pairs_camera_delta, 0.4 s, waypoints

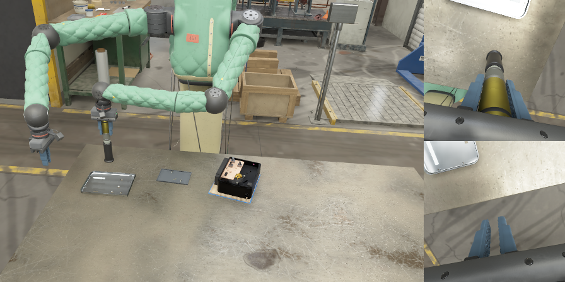R -669 81 1492, -5 86 51, -5 51 -86, 14. L -499 -42 1739, -6 85 52, -100 -8 1, 34. Base. Camera 1041, 5 -86 -51

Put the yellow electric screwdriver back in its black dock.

R: position x=+0 y=+0 z=+0 | L: position x=+1 y=+2 z=+0 rotation rx=-0.3 ry=+0.1 rz=-0.2 grip=+26 | base forward=+0 left=+0 turn_left=+0.0
